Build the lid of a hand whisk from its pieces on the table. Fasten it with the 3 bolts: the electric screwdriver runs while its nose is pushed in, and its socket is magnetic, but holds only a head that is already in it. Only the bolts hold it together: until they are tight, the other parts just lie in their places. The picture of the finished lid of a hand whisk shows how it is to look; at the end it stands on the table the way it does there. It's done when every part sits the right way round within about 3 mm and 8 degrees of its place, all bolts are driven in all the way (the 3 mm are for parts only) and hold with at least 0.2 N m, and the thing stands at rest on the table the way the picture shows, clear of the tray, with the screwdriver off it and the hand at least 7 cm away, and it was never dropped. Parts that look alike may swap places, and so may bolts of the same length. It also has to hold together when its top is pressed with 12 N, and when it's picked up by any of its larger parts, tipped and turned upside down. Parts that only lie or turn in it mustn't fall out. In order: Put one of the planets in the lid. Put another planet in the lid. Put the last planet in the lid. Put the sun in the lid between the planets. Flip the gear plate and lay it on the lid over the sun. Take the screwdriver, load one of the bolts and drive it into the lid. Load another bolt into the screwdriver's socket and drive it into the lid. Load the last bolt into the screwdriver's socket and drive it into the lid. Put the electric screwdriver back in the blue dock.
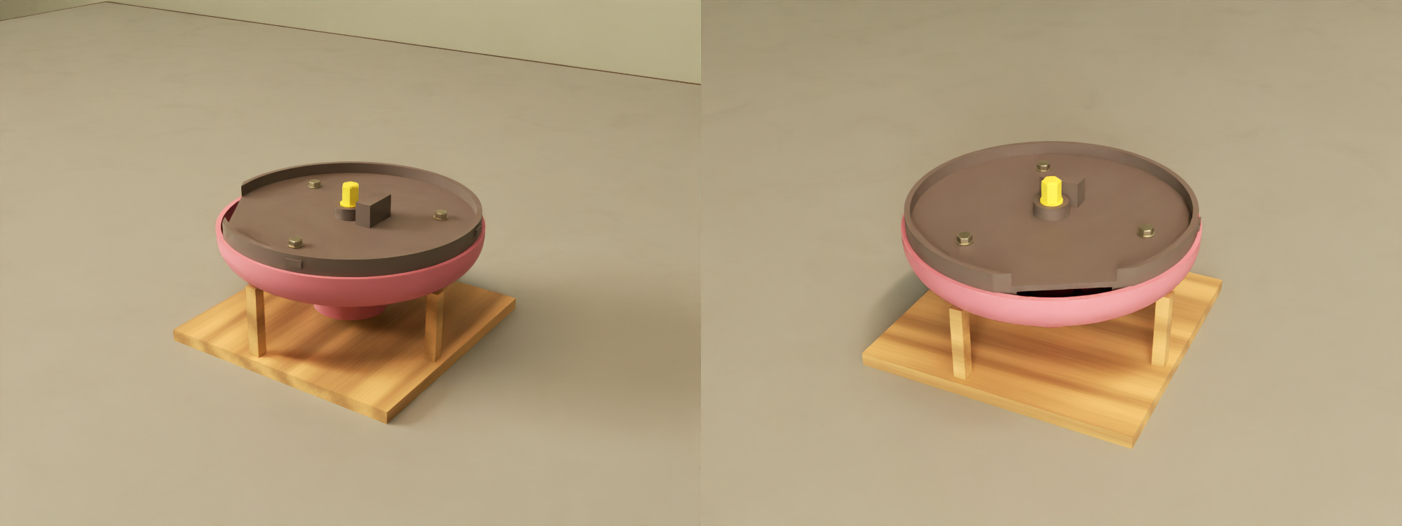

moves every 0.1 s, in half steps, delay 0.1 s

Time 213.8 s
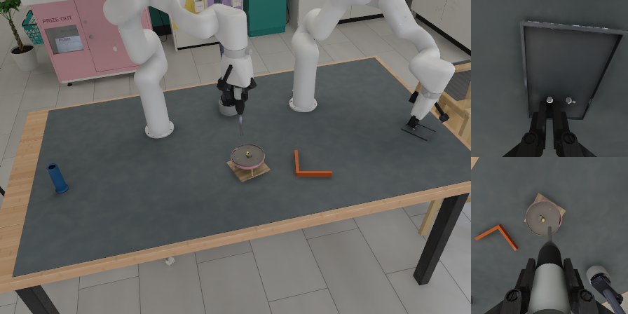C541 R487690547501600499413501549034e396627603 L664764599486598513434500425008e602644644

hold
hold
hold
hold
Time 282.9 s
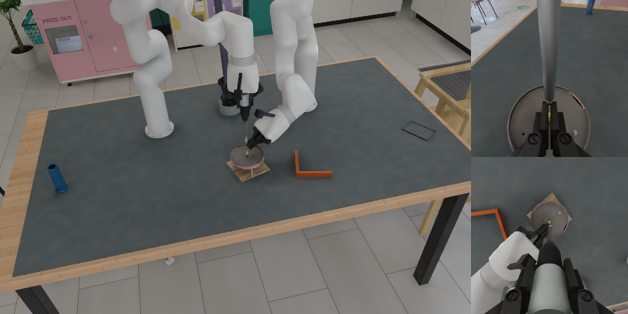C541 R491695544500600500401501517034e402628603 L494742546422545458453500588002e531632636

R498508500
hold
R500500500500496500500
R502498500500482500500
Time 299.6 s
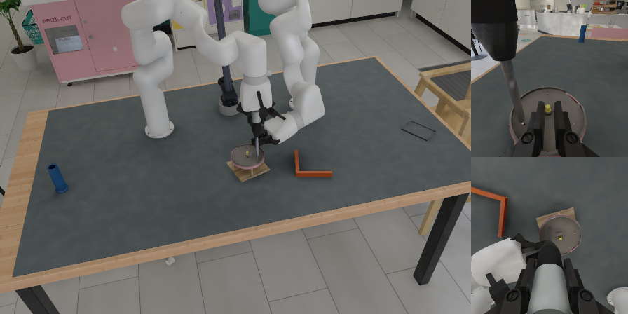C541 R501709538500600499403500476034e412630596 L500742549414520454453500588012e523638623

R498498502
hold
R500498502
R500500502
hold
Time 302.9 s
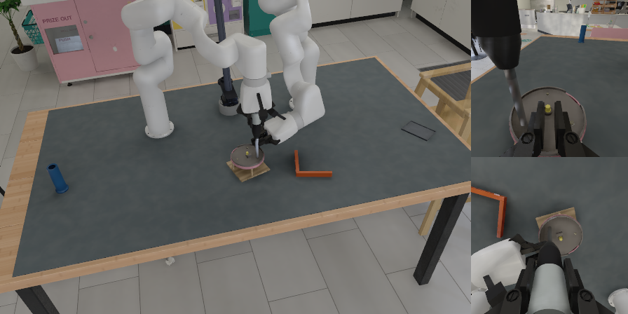C541 R501711538501600499403501476034e412630596 L500742549414520454453500588012e523638623

hold
R496512503
hold
hold
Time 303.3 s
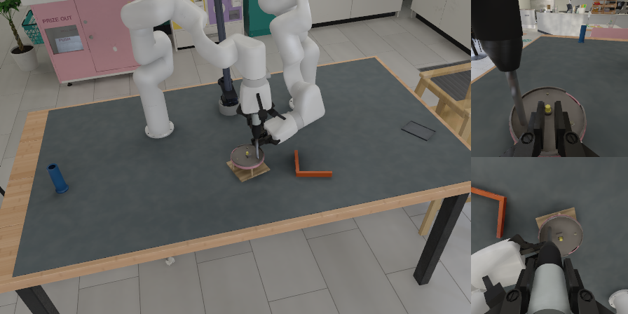C541 R500712538501600499403501476034e412630596 L500742549414520454453500588012e523638623

R496512501
R496514501
hold
R496514503
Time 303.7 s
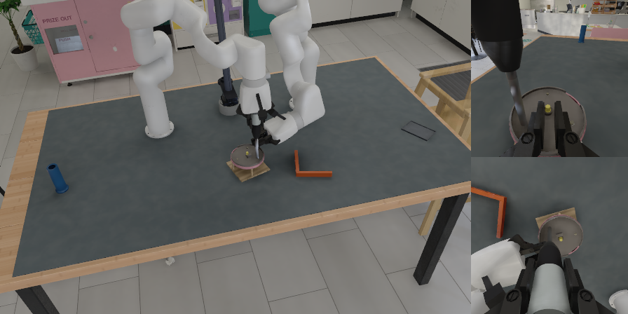C541 R500712538501600499403501476034e412630596 L500742549414520454453500588012e523638623

hold
R494514503
hold
R496512501502500502500
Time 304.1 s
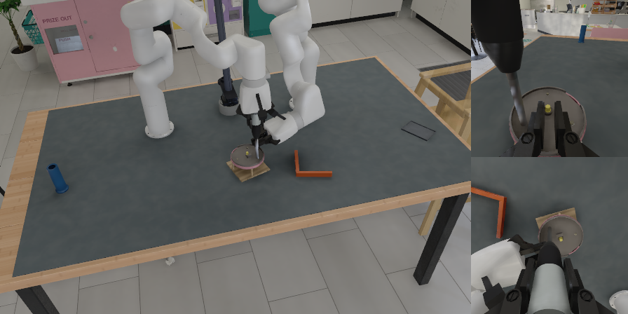C541 R500712539502600499403501476034e412630597 L500742549414520454453500588012e523638623

R496512501
hold
hold
R496514503
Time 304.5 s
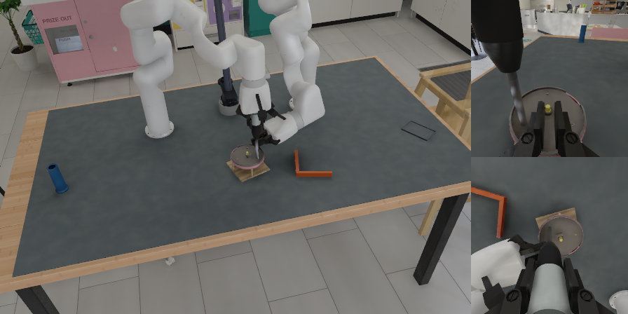C541 R500712538502600499403501476034e412630596 L500742549414520454453500588012e523638623

L500500500500500500488
L489502494
L475502488
R496514503 L466504484
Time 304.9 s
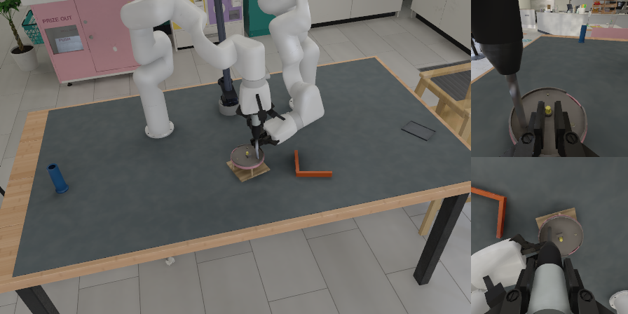C541 R500712538502600499403501476034e412630596 L498743548413520454453500588005e522639623

L468506484
L478510490498498498500
L491510494
R496514503 L498510498500500500500
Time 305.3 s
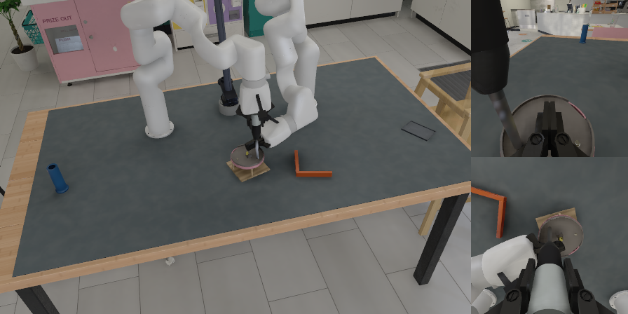C541 R500712538501600499403501476034e412630596 L493745545414520453453501588000e519641623

L500506498
L500508500
R496514503 L500506500
hold
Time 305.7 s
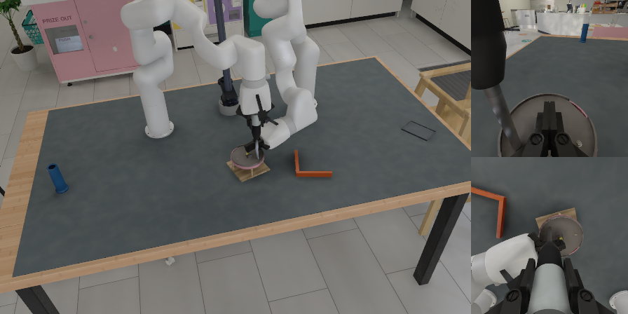C541 R500712538501600499403501476034e412630596 L493745545414520454453501588000e518642622

hold
R496514503
L500504502
hold
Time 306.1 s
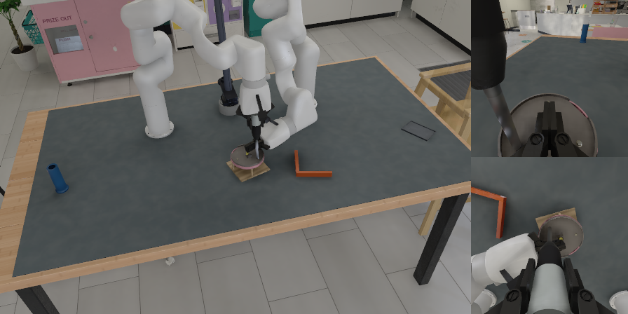C541 R500712538501600499403501476034e412630596 L493745545414520454453501588000e518642621

R496514503
hold
hold
hold
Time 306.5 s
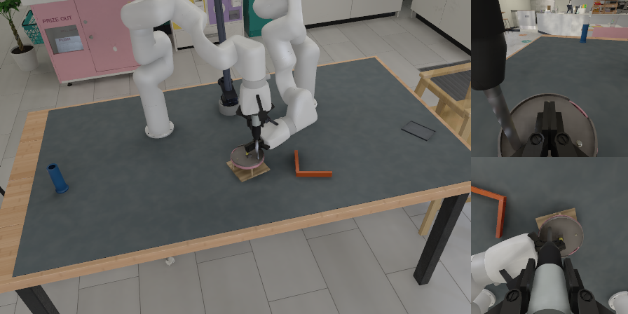C541 R500713538501600499403501475034e412630596 L493745545414520454453501588000e518642622

R494514503
hold
hold
R496514503
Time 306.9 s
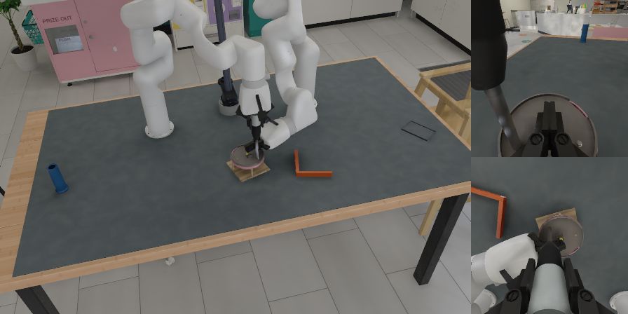C541 R500713538502600499403501476034e412630596 L493745545414520454453501588000e518642622

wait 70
R496512503
R498504502
R502498502
R504494499
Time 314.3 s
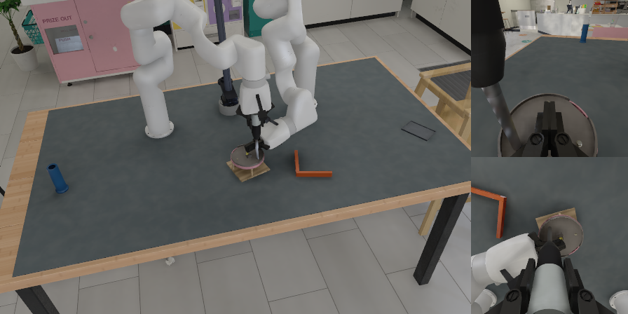C541 R501712538501600499403501476034e412630596 L493745545414520454453501588000e518642622

R504488499
R502478500
R500466500
R500464500
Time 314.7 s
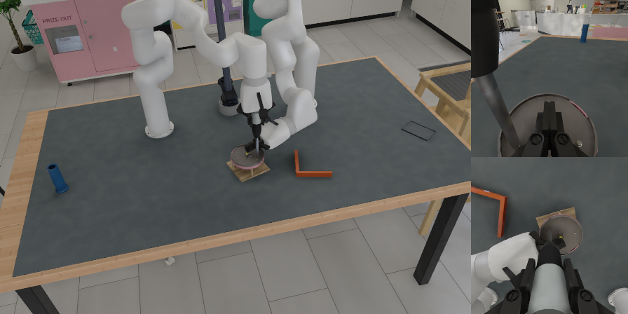C541 R501708538501600500403501476034e412630596 L493745545414520454453501588000e518642622

R498462502
R496448503
R482438501 L502498502500500498514
R456436496 L505488503500500498503
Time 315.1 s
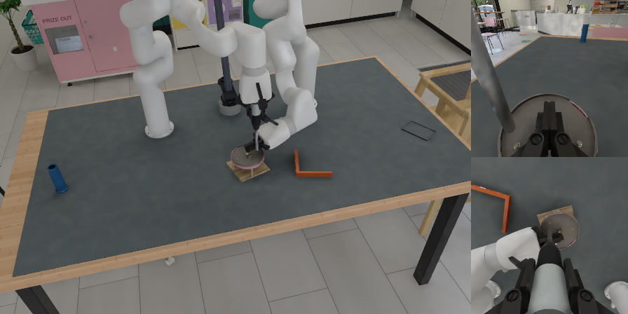C541 R499698539501600500403501476034e410629598 L493745545414520454453501588003e518642622

R429448491 L514480508e520482519
R408472489 L525478512
R394494490 L541480521
R392496488 L556478528
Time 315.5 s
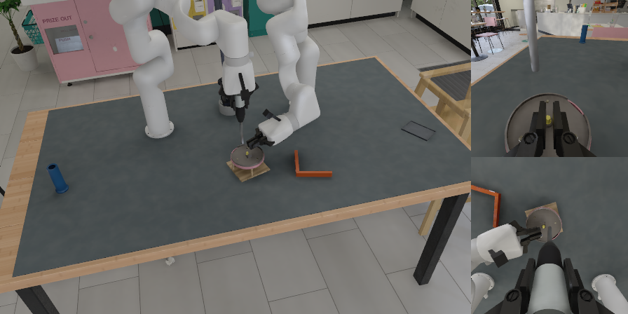C541 R482692537501600500403501476034e399627604 L498741548414520453453501588008e524638625

R392496488 L570474534502500500522e559470519
R394498490 L578466536e569466530
R392498490 L581462542e536478538
R393494492 L580460546e485496538
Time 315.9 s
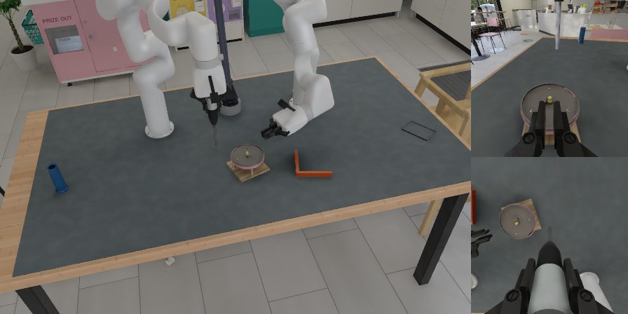C541 R459691534501600500403501476034e387628613 L514735556414521453452501588018e535632631

R388496491 L574456547
R393496492 L565460541
R391498492 L555466534
R393496492 L543472524
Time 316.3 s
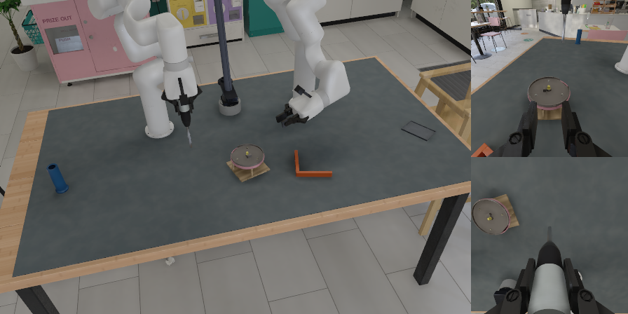C541 R436691532501600500403501476034e378630622 L528727564414521453452501588030e526634636

R388498491 L534480518
R388496489 L525488512
R388492489 L515492505
R392490490500500502500
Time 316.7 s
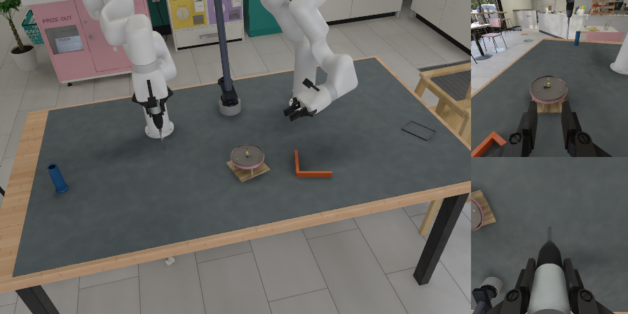C541 R412690530501600500403501476034e373634629 L533724567414521453452501588030e525634635

R394492488e486508513
R393496484
R393498484
R396496489
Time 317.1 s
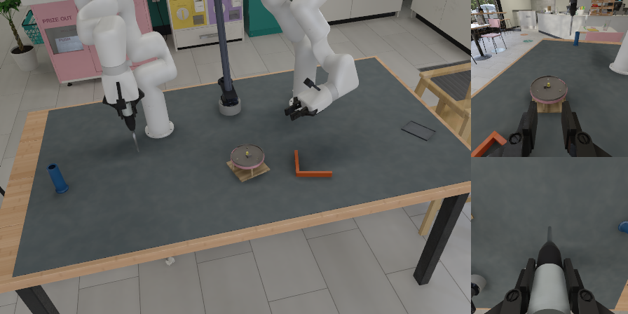C541 R390690527501600500403501475034e371635632 L533724567414521454453501588030e526634635

R393496492
R393496492
R390498490e496498489
R388498489
